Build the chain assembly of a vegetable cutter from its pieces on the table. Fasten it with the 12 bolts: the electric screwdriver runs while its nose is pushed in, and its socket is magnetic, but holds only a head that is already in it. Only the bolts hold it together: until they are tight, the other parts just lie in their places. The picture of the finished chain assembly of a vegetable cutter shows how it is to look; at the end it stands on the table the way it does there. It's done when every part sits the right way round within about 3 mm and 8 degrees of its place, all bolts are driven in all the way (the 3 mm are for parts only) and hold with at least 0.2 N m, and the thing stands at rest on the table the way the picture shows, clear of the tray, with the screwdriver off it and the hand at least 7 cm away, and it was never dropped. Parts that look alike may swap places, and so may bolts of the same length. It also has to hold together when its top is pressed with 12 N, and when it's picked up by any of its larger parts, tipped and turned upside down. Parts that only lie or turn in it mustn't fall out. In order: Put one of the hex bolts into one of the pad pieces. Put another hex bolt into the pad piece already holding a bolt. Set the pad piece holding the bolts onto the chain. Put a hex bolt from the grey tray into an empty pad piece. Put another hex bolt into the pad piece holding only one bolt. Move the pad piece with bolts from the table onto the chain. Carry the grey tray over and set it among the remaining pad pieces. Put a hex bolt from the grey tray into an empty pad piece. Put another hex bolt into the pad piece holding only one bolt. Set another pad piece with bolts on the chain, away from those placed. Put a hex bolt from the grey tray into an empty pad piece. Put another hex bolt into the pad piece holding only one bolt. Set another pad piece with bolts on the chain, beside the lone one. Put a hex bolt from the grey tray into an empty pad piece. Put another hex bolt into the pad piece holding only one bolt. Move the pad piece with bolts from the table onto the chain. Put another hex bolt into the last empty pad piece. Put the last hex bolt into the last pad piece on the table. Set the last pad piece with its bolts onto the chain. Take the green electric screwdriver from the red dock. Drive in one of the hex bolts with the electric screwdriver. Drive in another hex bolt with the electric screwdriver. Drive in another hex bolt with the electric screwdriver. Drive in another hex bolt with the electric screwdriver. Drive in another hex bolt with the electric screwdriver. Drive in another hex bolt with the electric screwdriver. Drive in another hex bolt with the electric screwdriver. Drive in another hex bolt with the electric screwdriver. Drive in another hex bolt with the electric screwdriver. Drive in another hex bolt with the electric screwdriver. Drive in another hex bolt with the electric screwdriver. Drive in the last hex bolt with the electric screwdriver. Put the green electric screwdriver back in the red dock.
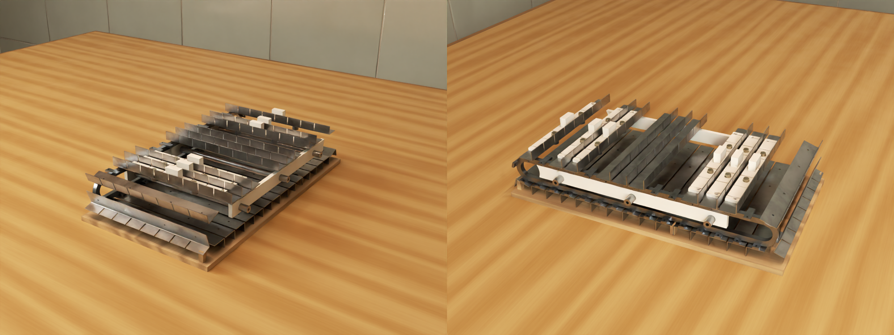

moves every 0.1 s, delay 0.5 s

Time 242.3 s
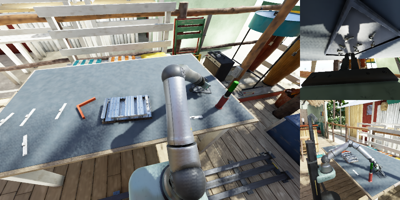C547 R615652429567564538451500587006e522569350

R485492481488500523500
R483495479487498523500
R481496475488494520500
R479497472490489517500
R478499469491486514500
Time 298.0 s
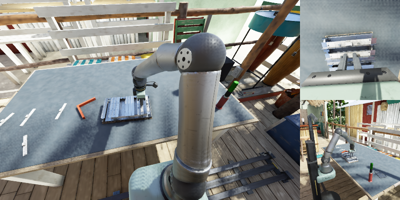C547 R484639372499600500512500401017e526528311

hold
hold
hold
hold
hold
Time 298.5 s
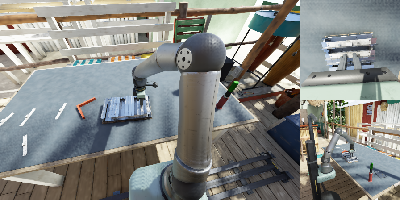C547 R484639371499600500512500401017e526528310

hold
hold
hold
hold
hold
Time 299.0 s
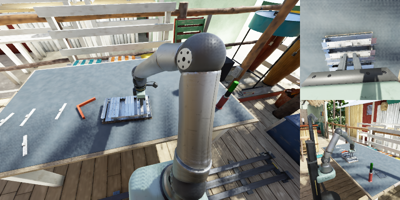C547 R484639371499600500512500401017e526528310

hold
hold
hold
hold
hold
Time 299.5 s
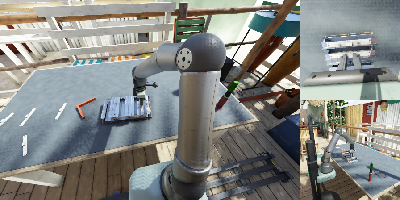C547 R484639371499600500512500401017e526528310

hold
hold
hold
hold
hold
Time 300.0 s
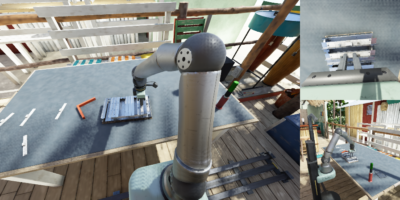C547 R484639371499600500512500401017e526528310

hold
hold
hold
hold
hold
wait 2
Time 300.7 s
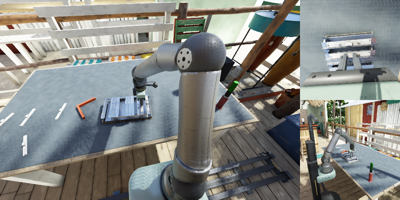C547 R484639371499600500512500401017e526528310

hold
hold
hold
hold
hold
hold
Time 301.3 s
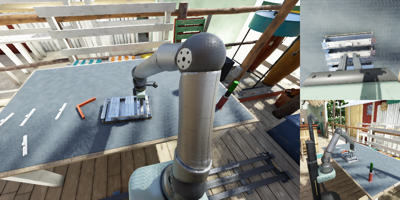C547 R484639371499600500512500401017e526528310

hold
hold
hold
hold
hold
hold
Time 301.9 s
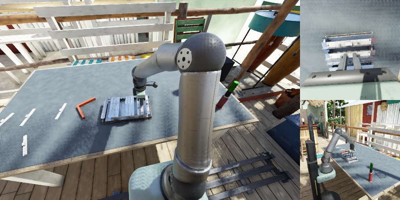C547 R484639371499600500512500401017e526528310

hold
hold
hold
hold
hold
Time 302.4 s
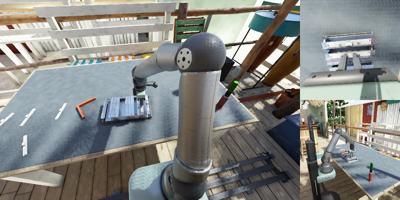C547 R484639371499600500512500401017e526528310

hold
hold
hold
hold
hold
